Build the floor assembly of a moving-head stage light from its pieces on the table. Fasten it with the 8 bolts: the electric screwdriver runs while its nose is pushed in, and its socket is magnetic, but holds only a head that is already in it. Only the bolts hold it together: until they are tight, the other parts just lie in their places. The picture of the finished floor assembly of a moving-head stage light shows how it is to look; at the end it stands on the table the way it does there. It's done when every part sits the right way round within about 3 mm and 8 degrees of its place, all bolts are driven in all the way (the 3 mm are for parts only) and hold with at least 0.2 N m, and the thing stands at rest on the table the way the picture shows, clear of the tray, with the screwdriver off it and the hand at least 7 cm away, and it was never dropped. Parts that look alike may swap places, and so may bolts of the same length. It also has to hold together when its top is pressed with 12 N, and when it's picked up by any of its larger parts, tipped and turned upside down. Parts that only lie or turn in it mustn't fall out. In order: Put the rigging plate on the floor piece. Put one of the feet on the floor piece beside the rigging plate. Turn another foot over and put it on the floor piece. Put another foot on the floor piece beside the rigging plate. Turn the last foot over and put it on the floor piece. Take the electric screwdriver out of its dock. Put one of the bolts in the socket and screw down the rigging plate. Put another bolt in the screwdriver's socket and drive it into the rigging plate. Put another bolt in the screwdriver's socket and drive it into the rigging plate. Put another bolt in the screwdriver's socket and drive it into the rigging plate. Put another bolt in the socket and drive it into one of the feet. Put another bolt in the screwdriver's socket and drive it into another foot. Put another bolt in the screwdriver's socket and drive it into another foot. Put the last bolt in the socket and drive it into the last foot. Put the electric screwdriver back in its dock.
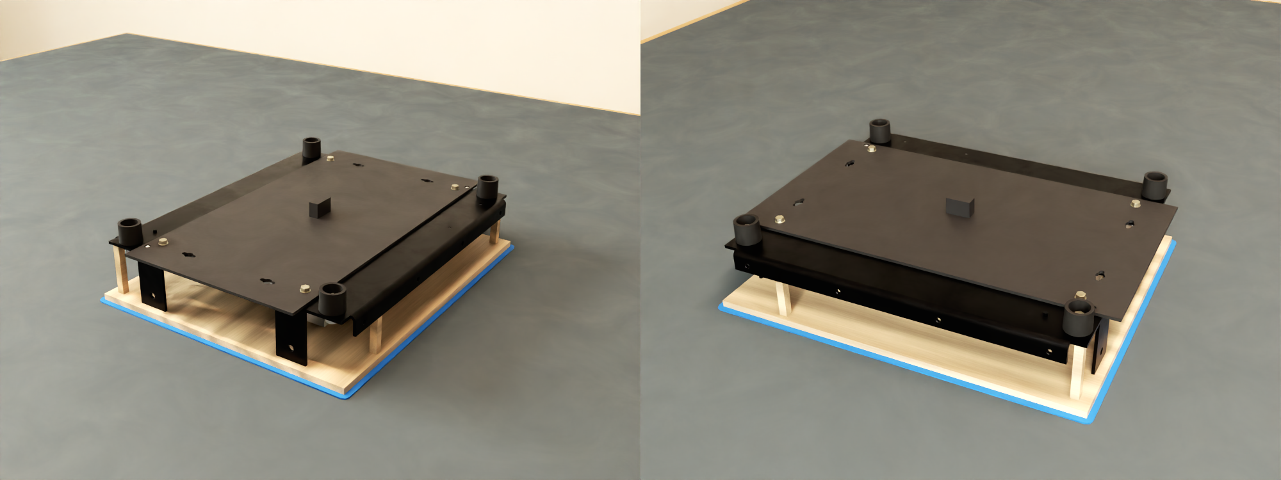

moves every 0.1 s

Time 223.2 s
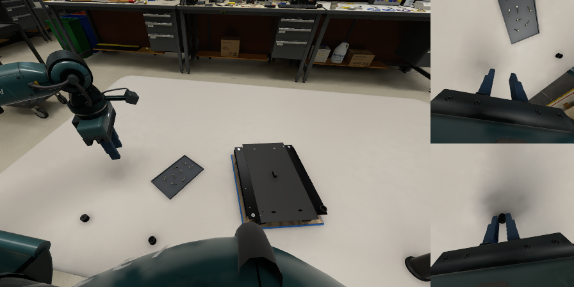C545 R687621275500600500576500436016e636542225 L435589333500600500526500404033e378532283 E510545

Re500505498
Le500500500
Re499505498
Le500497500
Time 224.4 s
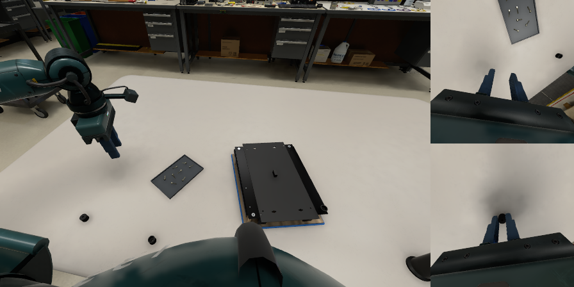C545 R684622270500600500576500435016e633550219 L433590329501600500526500403033e375533280 E510545

Re498512498
R500497501e498508499 L500500500500500500504
R500490500500502501500
R497482501500504502500
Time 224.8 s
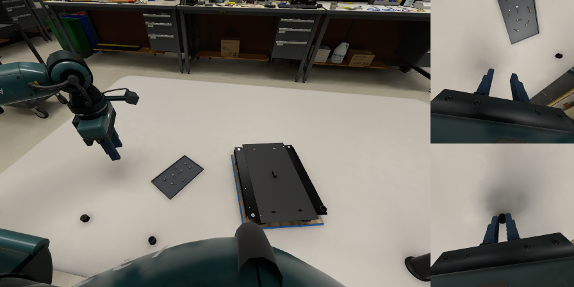C545 R687618275499600500575501434016e635552222 L435589333500600500526500404037e378532283 E510545

R488472503501509504500 L500500500500500500497
R479465505501514506500
R470464506500516508500
R463467508499518509500
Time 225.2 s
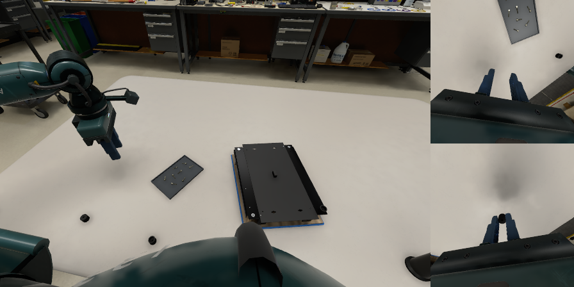C545 R676603277490599501559507420016e636540219 L435589333500600500526500404034e378532284 E510545

R459471509499520510500
R458476511499520511500
R456479512498521512500
R453481512496522512500
